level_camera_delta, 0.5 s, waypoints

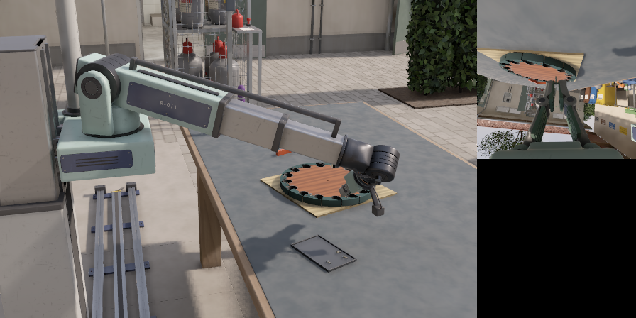R 298 621 1337, -20 65 73, -91 16 -39, 6. Base. Camera 728, 0 37 93, 100 1 0

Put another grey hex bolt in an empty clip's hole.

R529532602548512537494 B500500500
